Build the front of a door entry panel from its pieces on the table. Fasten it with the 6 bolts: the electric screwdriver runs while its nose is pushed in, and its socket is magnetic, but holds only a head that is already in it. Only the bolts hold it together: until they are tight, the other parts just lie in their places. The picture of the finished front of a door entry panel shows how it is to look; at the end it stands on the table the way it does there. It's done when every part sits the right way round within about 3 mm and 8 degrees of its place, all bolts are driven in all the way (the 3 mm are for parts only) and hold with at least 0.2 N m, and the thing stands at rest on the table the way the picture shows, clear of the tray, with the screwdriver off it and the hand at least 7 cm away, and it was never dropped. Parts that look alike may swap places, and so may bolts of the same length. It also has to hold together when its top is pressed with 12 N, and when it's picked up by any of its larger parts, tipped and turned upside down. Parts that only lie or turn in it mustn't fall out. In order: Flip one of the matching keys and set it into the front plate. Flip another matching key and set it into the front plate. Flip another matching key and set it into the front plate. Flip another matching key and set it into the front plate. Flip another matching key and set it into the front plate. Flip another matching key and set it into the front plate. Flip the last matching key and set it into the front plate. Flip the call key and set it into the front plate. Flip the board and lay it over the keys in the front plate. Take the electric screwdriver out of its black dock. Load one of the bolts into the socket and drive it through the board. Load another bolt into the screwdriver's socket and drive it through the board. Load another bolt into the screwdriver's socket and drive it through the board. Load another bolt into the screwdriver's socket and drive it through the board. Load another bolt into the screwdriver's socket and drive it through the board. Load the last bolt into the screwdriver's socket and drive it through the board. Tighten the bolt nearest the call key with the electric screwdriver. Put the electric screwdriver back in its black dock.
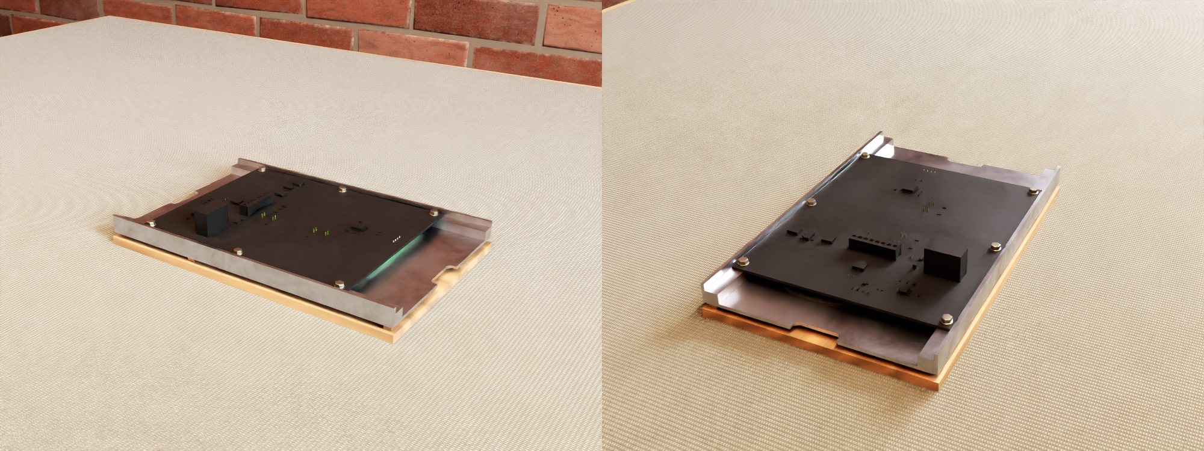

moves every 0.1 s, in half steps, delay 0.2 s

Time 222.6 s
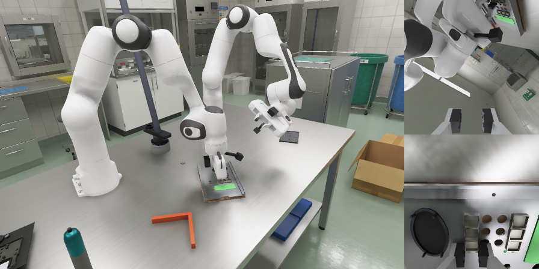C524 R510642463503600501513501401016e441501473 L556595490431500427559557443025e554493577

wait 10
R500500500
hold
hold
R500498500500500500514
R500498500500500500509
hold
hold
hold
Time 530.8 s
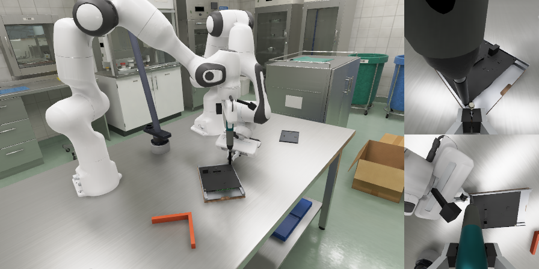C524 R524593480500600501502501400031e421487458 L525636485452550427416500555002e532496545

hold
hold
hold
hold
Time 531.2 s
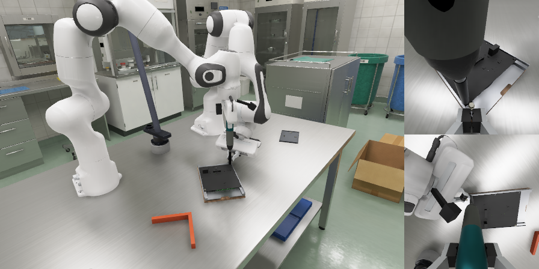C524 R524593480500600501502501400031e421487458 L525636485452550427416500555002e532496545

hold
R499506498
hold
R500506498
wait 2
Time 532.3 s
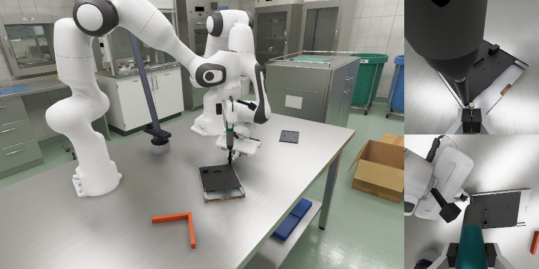C524 R524593480500600501502501400031e421487458 L525636485452550427416500555002e532496545

R500506500
hold
hold
hold
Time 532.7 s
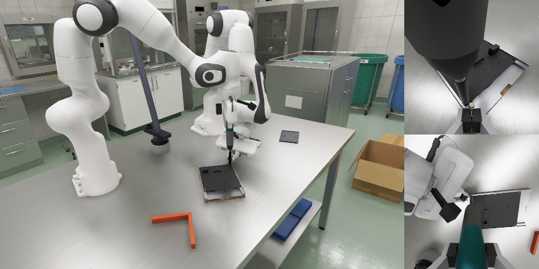C524 R524593480500600501502501400031e421487458 L525636485452550427416500555002e532496545

L500502500
hold
R500504498 L500502500
R500498498 L500502500
R500498498 L500504502
R500498500
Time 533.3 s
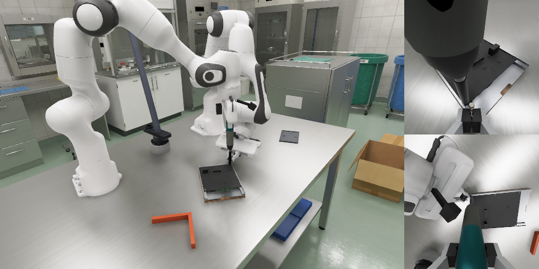C524 R524593480500600501503501400031e421487458 L525636485452550427416500555002e532497544

hold
hold
hold
hold
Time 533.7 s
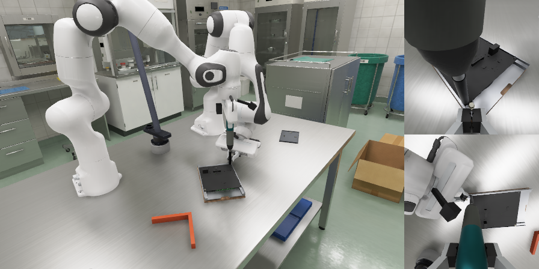C524 R524592480500600501502501400031e421487458 L525637485452549427416500555002e533497544

hold
hold
hold
R502496499 L500500502
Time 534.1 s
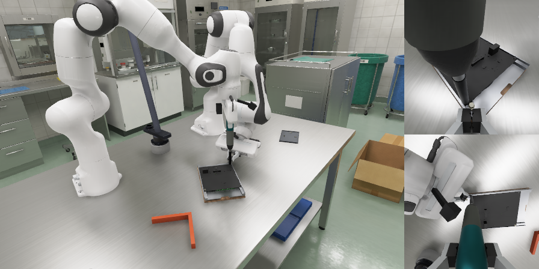C524 R524592480500600501502501400031e421487458 L525637485452549427416500555002e533497544

R502494499 L500498502
L500496500
R500494500498500500500
R500498500 L500498500
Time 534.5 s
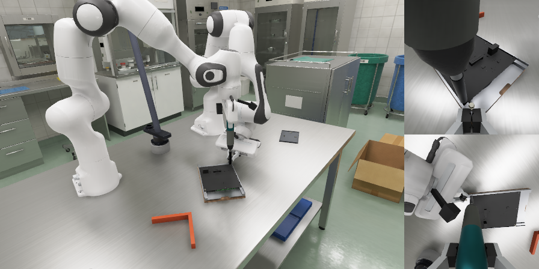C524 R524592480500600501502501400031e421487458 L525636485452550427416500555002e532497544

R498502500
R496506499
R496506499
R498506500
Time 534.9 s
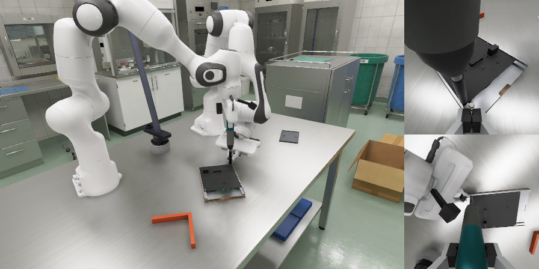C524 R524592480500600501502501400031e421487458 L525636485452550427416500555002e532496545

R498508500
hold
hold
hold
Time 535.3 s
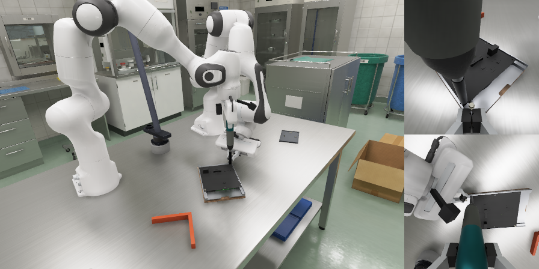C524 R524593480501600501502501400031e421486458 L525636485452550427416500555002e532496545

hold
R499506498
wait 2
R500506498
R500506500
R500506502
R500506502
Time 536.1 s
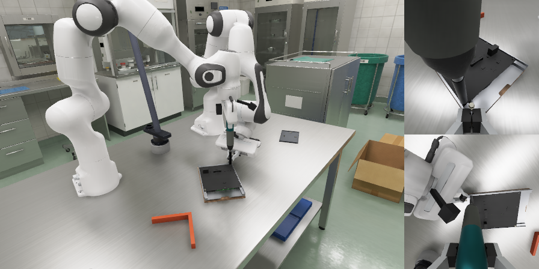C524 R524593479500600501502501400031e421487458 L525636485452550427416500555002e532496545

R500506502
R500506502
hold
R498506501
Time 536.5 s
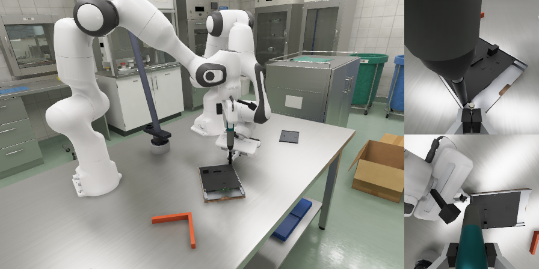C524 R524593480500600501502501400031e421487458 L525636485452550427416500555002e532496545

R496506501
hold
R496506501
R496506499
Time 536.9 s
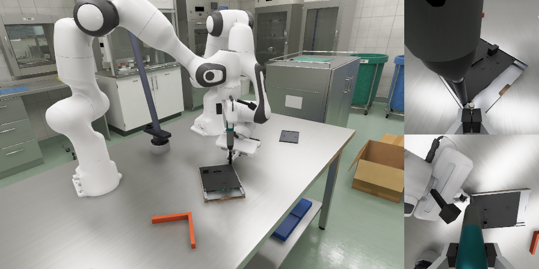C524 R524593480500600500502500400031e421487459 L525636485452550427416500555002e532496545

R497506497
hold
R499506498
R499506498
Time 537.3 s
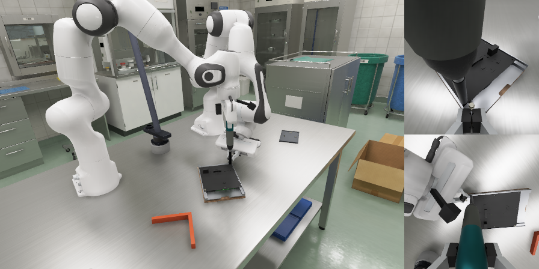C524 R524593480501600501502501400031e420486459 L525636485452550427416500555002e532496545

hold
R498506500
R500506502
hold
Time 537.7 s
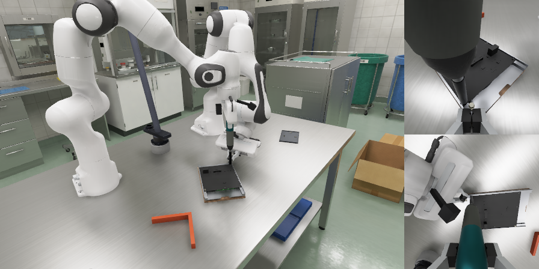C524 R524593480501600501502501400031e420486458 L525636485452550427416500555002e532496545

hold
L500502500
hold
L500504500
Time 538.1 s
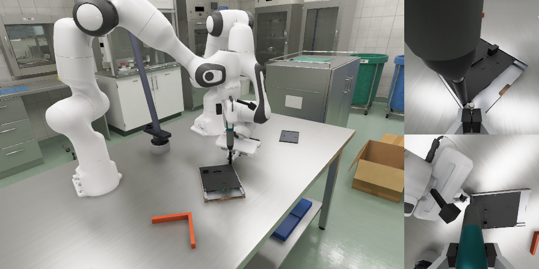C524 R524593480500600501502501400031e421487458 L525636485452550427416500555002e532496545

R498504500
R500498500 L500502500
R500496500 L500502500
L500504500
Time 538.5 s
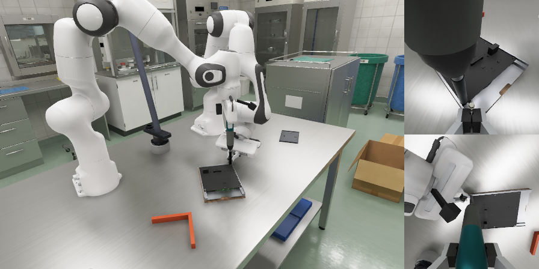C524 R524593480500600501502501400031e421487458 L525637485452549427416500555002e533497544

hold
hold
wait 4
R500496498
R500494498 L500500500
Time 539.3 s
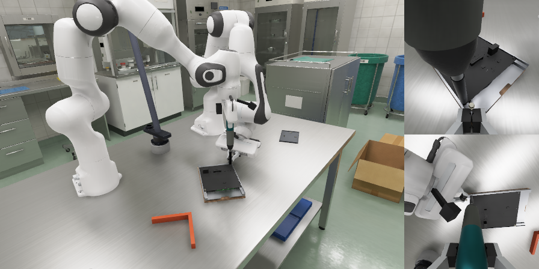C524 R524592480500600501502501400031e421486458 L525637485452549427416500555002e533497544

R502492499 L500498500
L500496500
R500494500
R498500501
